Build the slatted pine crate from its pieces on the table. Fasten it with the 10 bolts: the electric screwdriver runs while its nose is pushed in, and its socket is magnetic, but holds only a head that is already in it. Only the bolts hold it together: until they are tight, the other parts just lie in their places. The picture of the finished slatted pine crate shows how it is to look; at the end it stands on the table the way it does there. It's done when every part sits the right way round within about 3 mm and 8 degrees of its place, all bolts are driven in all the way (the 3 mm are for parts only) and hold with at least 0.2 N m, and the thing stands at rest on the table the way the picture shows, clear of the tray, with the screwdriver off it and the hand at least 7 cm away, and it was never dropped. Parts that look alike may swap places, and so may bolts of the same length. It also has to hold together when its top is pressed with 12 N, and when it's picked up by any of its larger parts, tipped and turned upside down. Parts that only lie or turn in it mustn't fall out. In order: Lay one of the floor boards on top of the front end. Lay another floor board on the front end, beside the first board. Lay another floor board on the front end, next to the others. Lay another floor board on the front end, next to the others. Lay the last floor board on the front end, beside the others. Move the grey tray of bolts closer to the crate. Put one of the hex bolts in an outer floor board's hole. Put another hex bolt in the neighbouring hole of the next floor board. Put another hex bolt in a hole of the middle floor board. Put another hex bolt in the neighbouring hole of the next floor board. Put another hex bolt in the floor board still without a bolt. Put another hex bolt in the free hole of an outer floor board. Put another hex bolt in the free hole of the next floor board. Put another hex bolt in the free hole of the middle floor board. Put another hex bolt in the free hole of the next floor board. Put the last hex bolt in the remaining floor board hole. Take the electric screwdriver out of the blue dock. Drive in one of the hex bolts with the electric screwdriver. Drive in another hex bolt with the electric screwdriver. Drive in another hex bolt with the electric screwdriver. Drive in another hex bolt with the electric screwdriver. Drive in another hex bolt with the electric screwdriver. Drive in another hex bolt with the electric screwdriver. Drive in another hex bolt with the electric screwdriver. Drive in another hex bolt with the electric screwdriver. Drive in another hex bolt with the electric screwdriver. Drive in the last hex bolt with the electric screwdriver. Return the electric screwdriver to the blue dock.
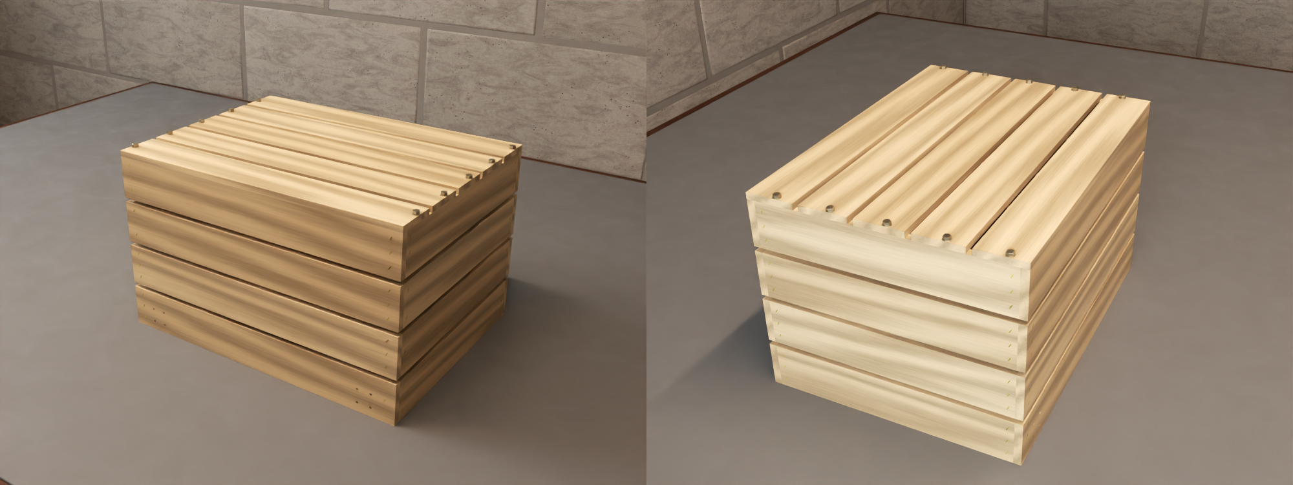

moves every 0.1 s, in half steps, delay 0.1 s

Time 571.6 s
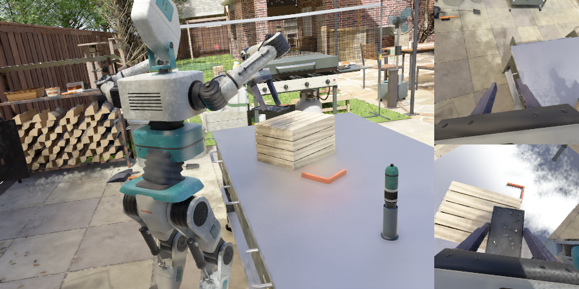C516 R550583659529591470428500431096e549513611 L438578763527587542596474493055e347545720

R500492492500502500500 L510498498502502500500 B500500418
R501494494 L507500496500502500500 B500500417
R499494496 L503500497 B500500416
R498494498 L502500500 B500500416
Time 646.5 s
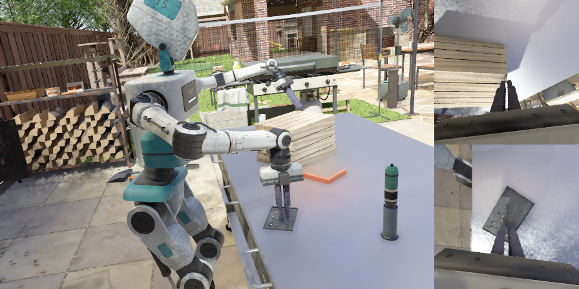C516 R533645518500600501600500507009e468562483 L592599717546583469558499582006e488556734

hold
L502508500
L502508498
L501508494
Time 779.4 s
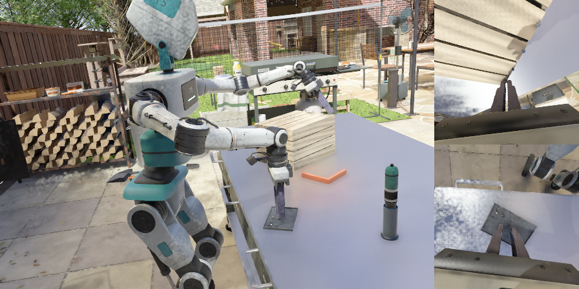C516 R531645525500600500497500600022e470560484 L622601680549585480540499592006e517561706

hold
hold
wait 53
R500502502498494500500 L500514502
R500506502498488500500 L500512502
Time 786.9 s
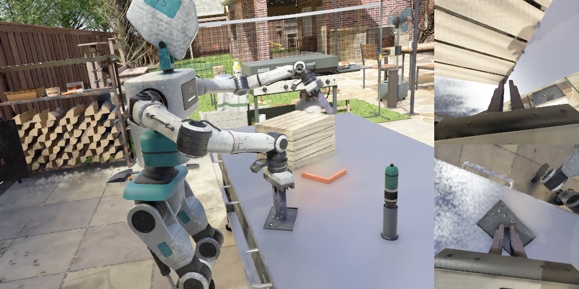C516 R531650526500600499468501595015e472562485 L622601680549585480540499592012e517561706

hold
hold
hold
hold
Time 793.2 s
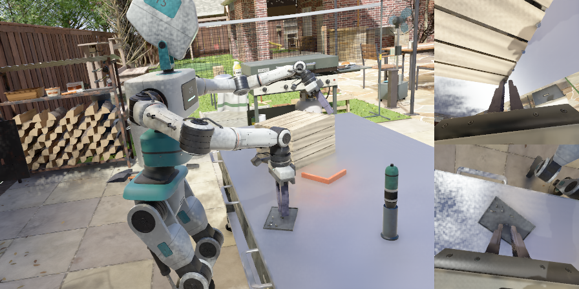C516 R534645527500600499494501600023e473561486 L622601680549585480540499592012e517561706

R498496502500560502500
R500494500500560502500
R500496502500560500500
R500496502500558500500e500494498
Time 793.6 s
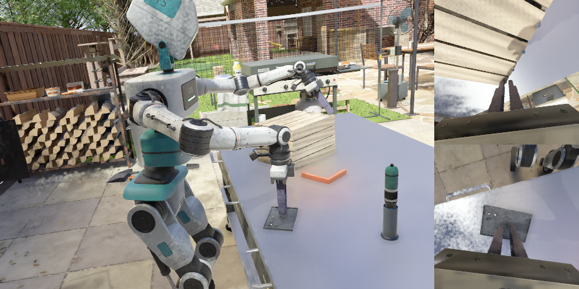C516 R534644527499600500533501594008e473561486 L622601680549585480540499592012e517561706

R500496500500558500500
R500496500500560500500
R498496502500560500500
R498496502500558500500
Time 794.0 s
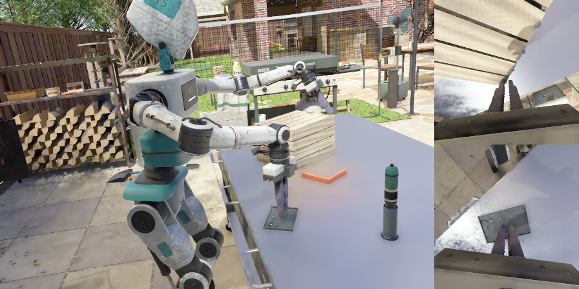C516 R534643527499600500572500570008e473561486 L622601680549585480540499592012e517561706

R498496500500558500500
R500496500500560500500
R500496502500560500500
R500496502500558502500
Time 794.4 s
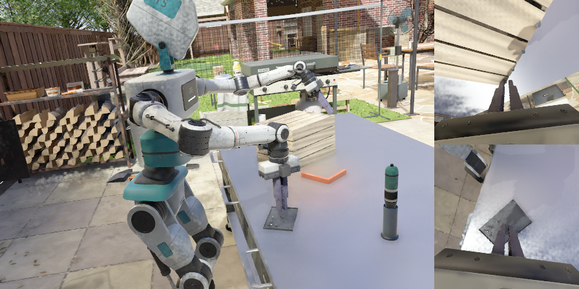C516 R533642527500600500595500531008e472561485 L622601680549585480540499592012e517561706

R500496500500558502500
R500496500500560500500
R498496502500560500500
R500496502500558500500
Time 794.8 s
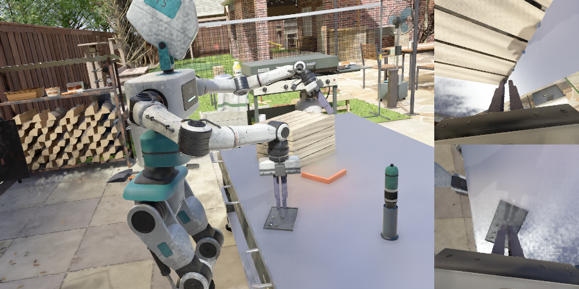C516 R533641527499600501599501486008e472562485 L622601680549585480540499592012e517561706

R500496500500558500500e500494498
R500496500500560500500
R500496502500560500500
R498496502500560500500
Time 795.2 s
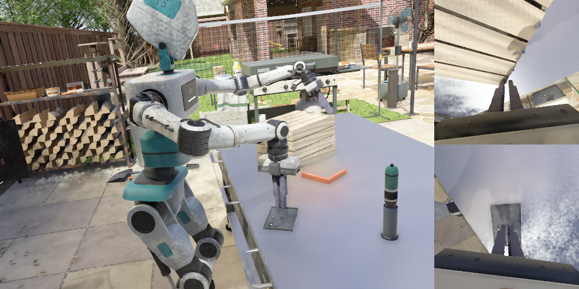C516 R533640527500600501583501444008e472561485 L622601680549585480540499592012e517561706

R498496502500558500500
R498496502500558500500
R500496500500560500500
R500496500500560500500
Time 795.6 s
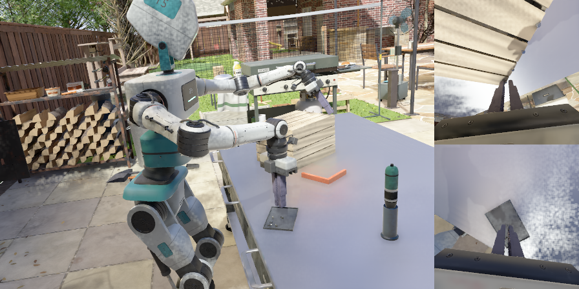C516 R532639528500600501549501413008e471562485 L622601680549585480540499592012e517561706

R500496500500558500500
R500496502500558500500
R500496502500560500500
R500496502500560502500
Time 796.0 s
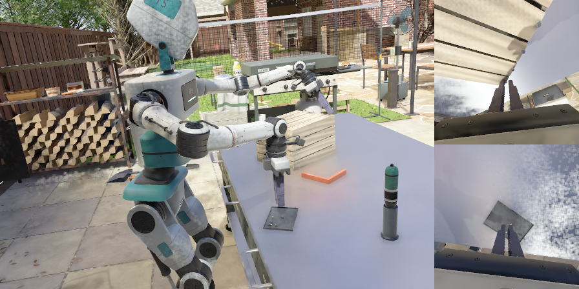C516 R532638528501600501506501400008e471562485 L622601680549585480540499592012e517561706

R498496500500558502500
R498496502500558500500e500496500
R500496502498560500500
R500496502500560500500
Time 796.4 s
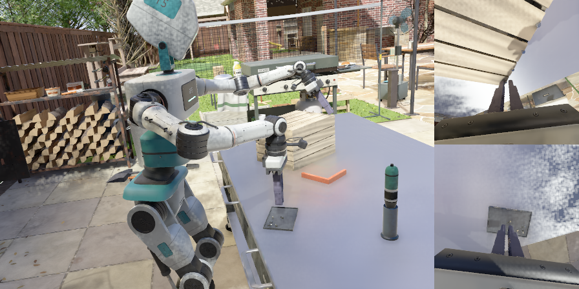C516 R531637528501600501461501408008e471563484 L622601680549585480540499592012e517561706

R500496500500558500500
R500496500500558500500
R498500502500558500500
R498506500500556500500
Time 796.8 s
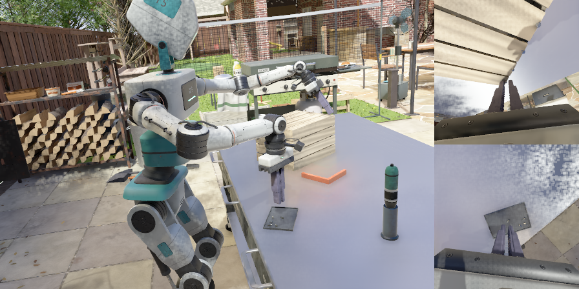C516 R531635528501600500421501439008e470563484 L622601680549585480540499592012e517561706

R500522500500548500500
R500540500500534502500
R500542500500518502500
R502532502500506500500
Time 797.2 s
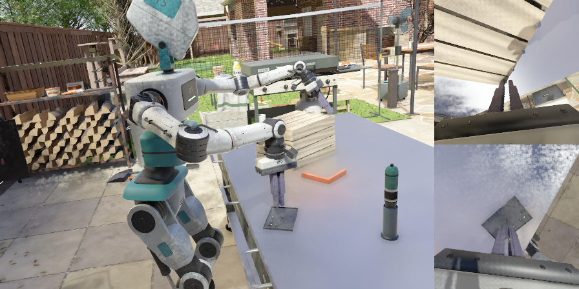C516 R530641528500600500406501467008e470567485 L622601680549585480540499592012e517561706

R502518500
R502506500
hold
hold
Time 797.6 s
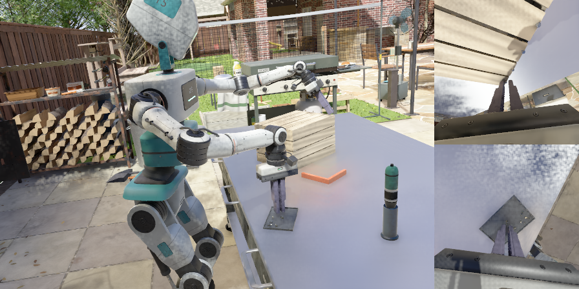C516 R531645528501600500405501468008e470568486 L622601680549585480540499592012e517561706

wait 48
R500504500
R500512502500502500500
R500520502
R500520502
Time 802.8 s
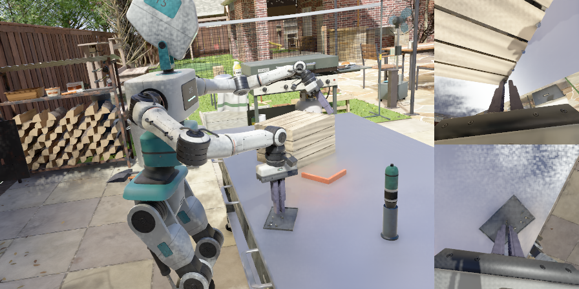C516 R531646528501600500405501468008e470568486 L622601680549585480540499592012e517561706

R502516502
R502514502
R502512500
R500508500
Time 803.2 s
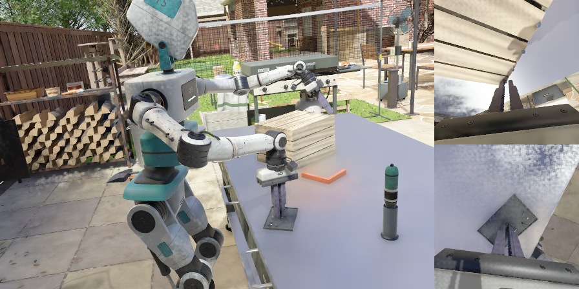C516 R531650529501600500405501468008e471570486 L622601680549585480540499592012e517561706

hold
hold
R500504500500500500492
hold
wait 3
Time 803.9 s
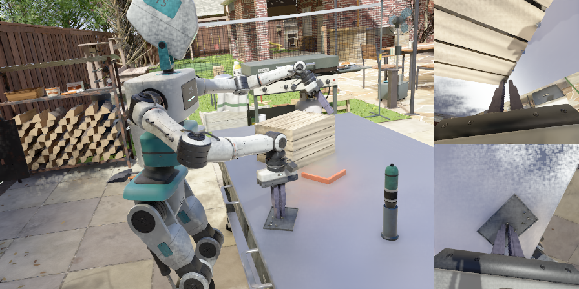C516 R531650529501600500405501468002e470570486 L622601680549585480540499592012e517561706

hold
hold
hold
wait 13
R502490502e503488497 L498496498
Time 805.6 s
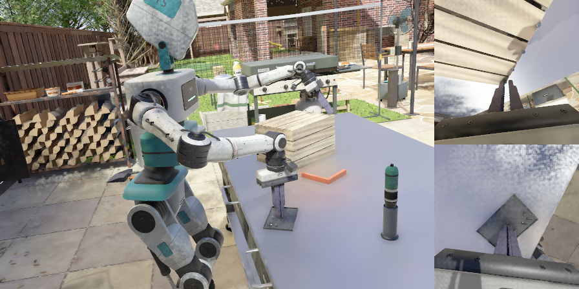C516 R531650529501600500405501468002e470570486 L622601680549585480540499592012e517561706

R503472503502498500500 L495478495502504502500
R507454513507484494500 L479466470505518503500
R510450528516466488500 L455470438508534507500
R517458537521456483500 L441480421508544508500
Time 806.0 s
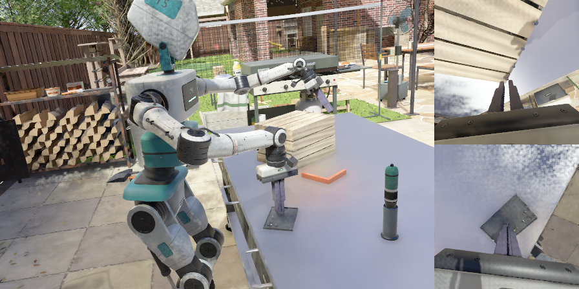C516 R532643531504600504408505460002e469566484 L618597676545586477548497587012e517559706

R520468543522452481500 L438484414508548508500
R521470547522452479500 L437486412508550508500
R520472545521452475500 L435486412506550509500
R518472543521452473500 L436484414504552507500
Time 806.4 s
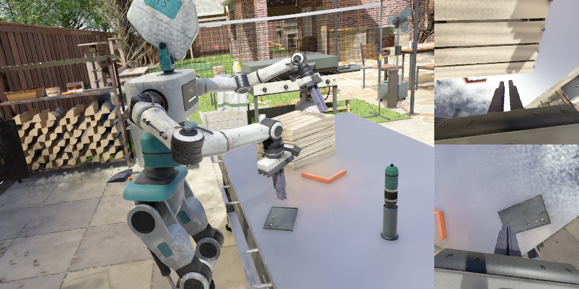C516 R536635540514596523431527433002e465566482 L605593657530590469577496564012e519558703

R518470545518452471500 L436482414501552506500
R518470545517454467500 L434484416499550506500
R518470545517456465500 L434484416499550504500
R516468544514458464500 L436482414497552503500
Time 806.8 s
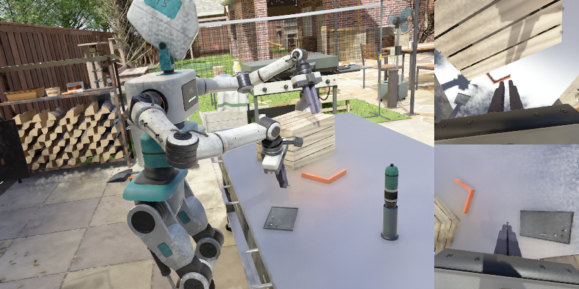C516 R540629549522589541462546420002e463567481 L592590640515592463594499534012e522557698

R518468543514460462500 L436482414493552504500
R520468543513460458500 L436482414491550504500
R520468543511462457500 L434480414490550502500
R518468543510464455500 L434484414488548501500
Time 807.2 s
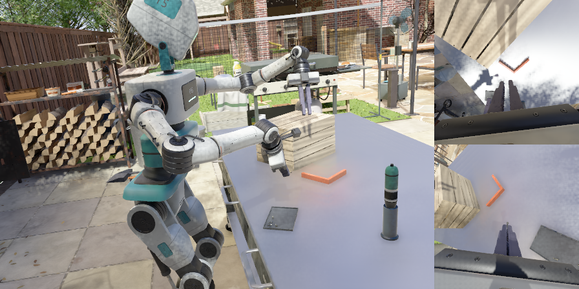C516 R544622559531575558504560420002e460570480 L577586621497590457600501495012e525557690

R518468543510466455500 L436490416488546501500
R517468541510468453500 L447504426490538502500
R517468541507470449500 L460520439492526502500e504524462
R515466542507474447500 L472528459494514501500
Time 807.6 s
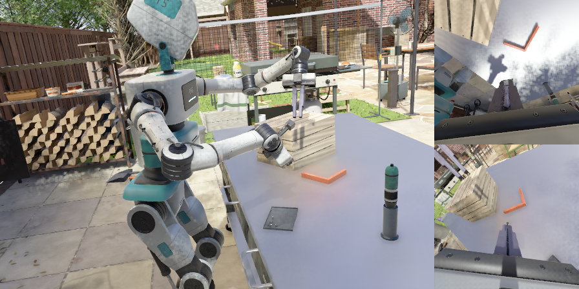C516 R548615568537558572545557431002e459576481 L564584603481586453592500462012e527558680

R515466542507476447500 L484528475
R515466542507478447500 L493518487
R515466542506480445500
R518464545504484444500
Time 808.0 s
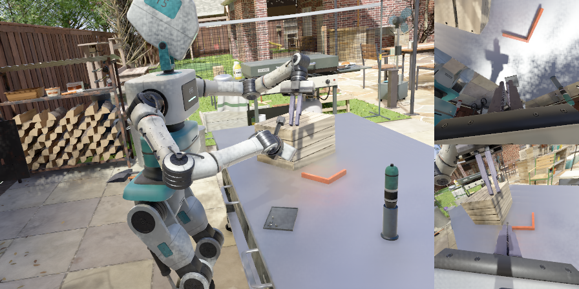C516 R551608577542538582576535445002e458584485 L559589597478585453590499456012e527563677

R522462551504486446500
R525468556503490458500 L500500500
R525478558503494475500
R521486549501498487500
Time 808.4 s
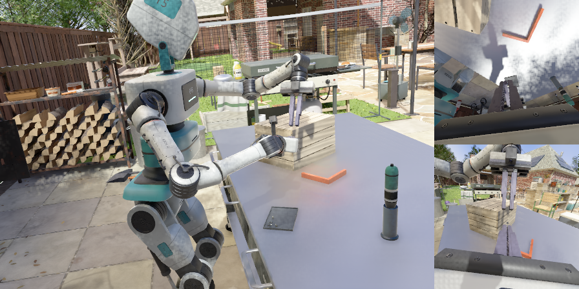C516 R556600588544519588589505455002e461594493 L559589597478585453590499456012e527563677

R516492535
R510496518500500498500
hold
hold
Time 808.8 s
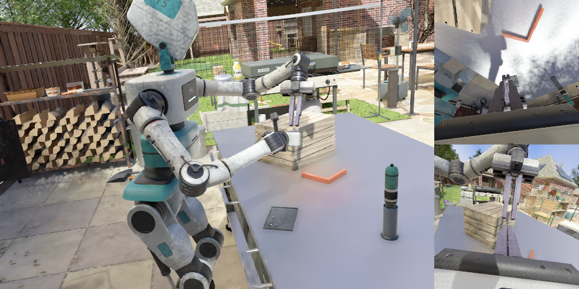C516 R560598596544516589590499456002e466596499 L559589597478585453590499456012e527563677

R500500500
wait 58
L500502498
L497508495
L495514489
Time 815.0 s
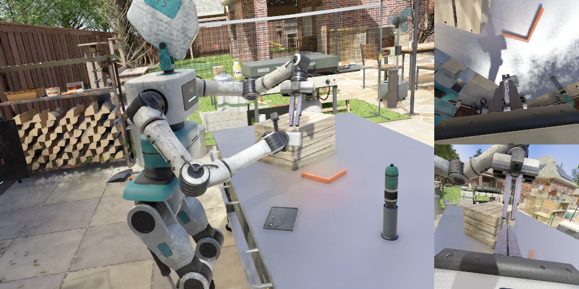C516 R560598596544516589590499456002e466596499 L559590596478585452590499456012e527563677

L496514491
L497510495
hold
hold
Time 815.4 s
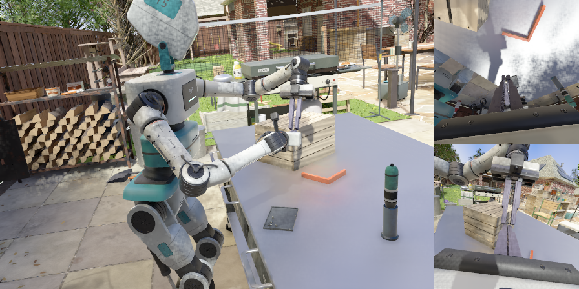C516 R560598596544516589590499456002e466596499 L558592595478585453590499456012e527564677

L500500498500500500488
hold
L500500500
hold
hold
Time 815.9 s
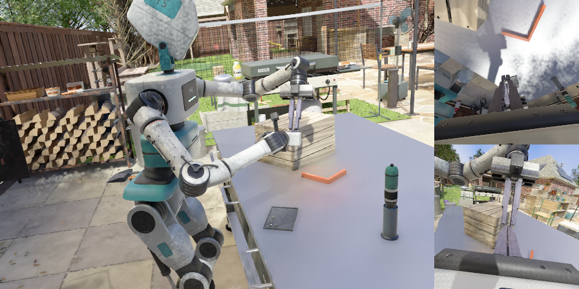C516 R560598596544516589590499456002e466596499 L558592594478585453590499456008e527564676

hold
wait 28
R500500500500500500515
R500500500500500500513
hold
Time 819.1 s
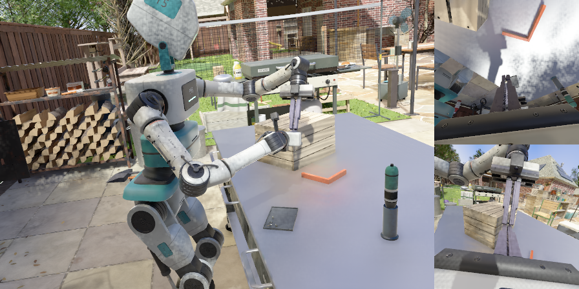C516 R560598596544516589590500456008e466596499 L558592594478585453590499456006e527564677

hold
R497500497 L500496500
R490504482 L501480504
R482508463495498497500 L501464514500502500500
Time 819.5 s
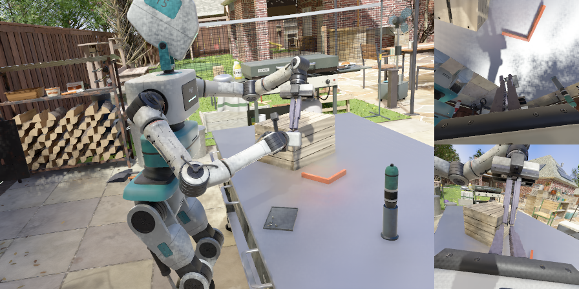C516 R560598596544516589590500456015e466596499 L559591595478585453590499456006e527564677

R474516446479494488500 L503470549
R470528439463490482500 L506486583502504500500e490486557
R471534445452486478500 L506496601502506500500
R474534448450482476507 L507500603504506499500e481484570
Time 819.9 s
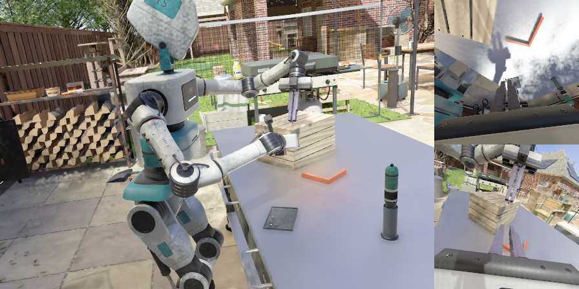C516 R553603583541532585591478465015e460589489 L560586611477586454589499454006e525560687

R478536448450480476500 L507504597
R476536448450478478500 L507510585502504500500e478482558
R476534448451474480500 L502532557
R474534448451470480500 L501548531502502500500
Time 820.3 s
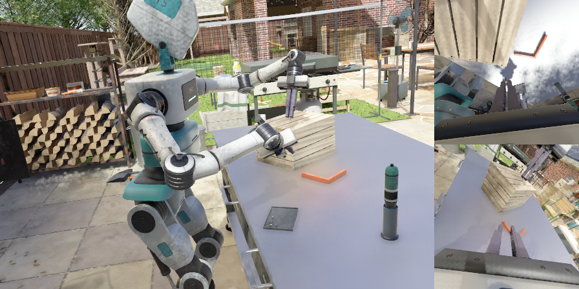C516 R548611571535557575588454494022e459581484 L561589629477586455587499452006e521558700

R476534446451470482500 L501550512
R475534444453468484500 L501538506
R474532446454464488500 L500520502
R474532446455462490500
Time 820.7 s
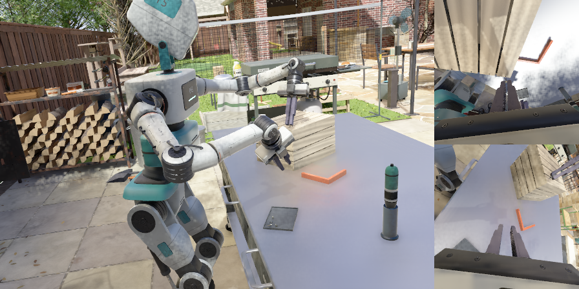C516 R543617561528575560580447528022e459577482 L561598630476587456587499451006e519561701

R476530446457460491500
R473530444457460493500
R475530444458458497500
R473530444459456499500
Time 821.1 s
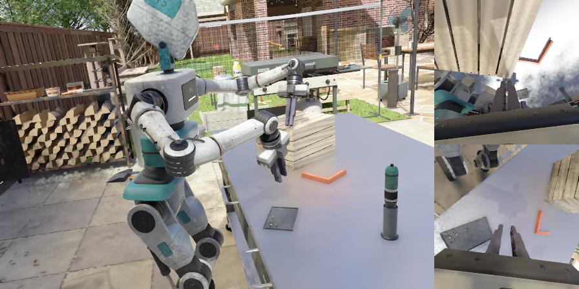C516 R537624549518590540562458567022e461573482 L561598630476587456587499451006e519561701

R473530444462454502500
R473530444464454504500
R475532444464454506500
R478534448467456507500
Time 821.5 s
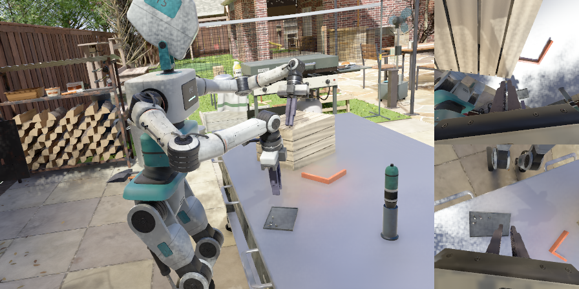C516 R530632535505599514529485595022e465570483 L561598630476587456587499451006e519561701

R482546457473464508500
R487554470483476506500
R493548485490488502500
R497534495
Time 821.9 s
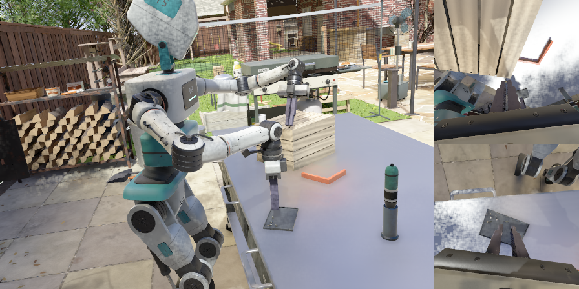C516 R527642528500600500510500600022e466571484 L561598630476587456587499451006e519561701

R500518500
R500506500500500500500
hold
hold
hold
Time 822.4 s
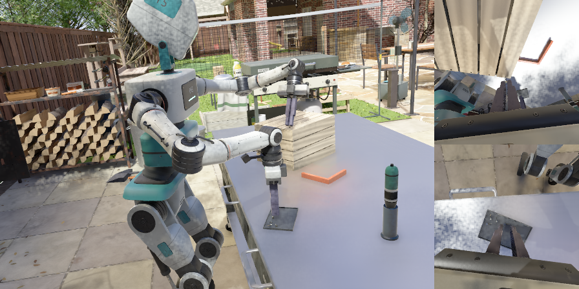C516 R527645528500600499509501600022e466572484 L561598630476587456587499451006e519561701

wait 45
L500504498502500500500
L500510498503500497500
L500510498
L500510500
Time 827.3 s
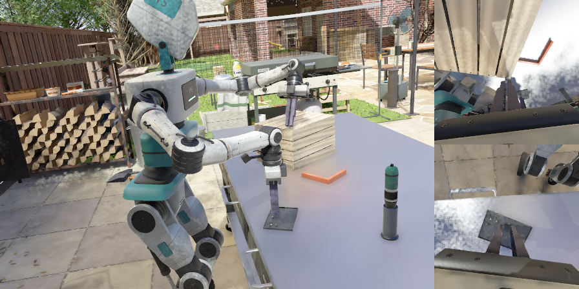C516 R527645528500600499509501600022e466572484 L561599630477588457587499451006e519562701

L500510500
L500508500
L500508500
L500510500
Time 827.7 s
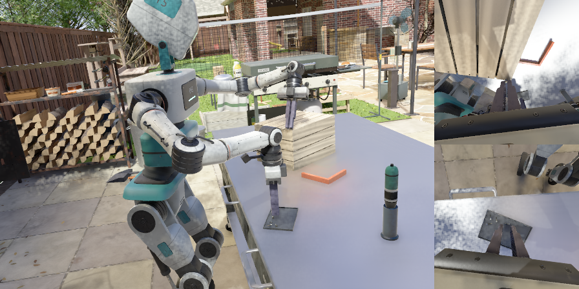C516 R527645528500600499509501600022e466572484 L561601630477588458587499451006e519562702

L500510500
L500510498
L500512500
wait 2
L500510502
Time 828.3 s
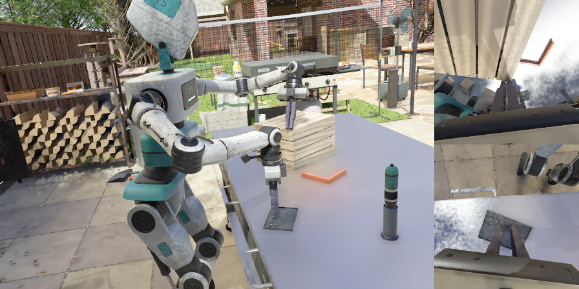C516 R527645528500600499509501600022e466572484 L561601630478588457587498451006e519563702

L502510500
hold
hold
L500510500
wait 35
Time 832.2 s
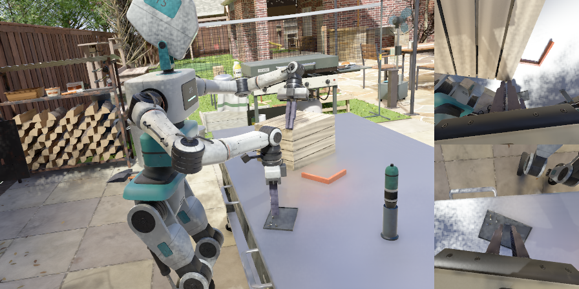C516 R527645528500600499509501600022e466572484 L561601630478588457587498451006e519563702

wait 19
R502510502500498500500 L500508500
R500520502500494500500 L500506500
R500522500500494500500
R500516500
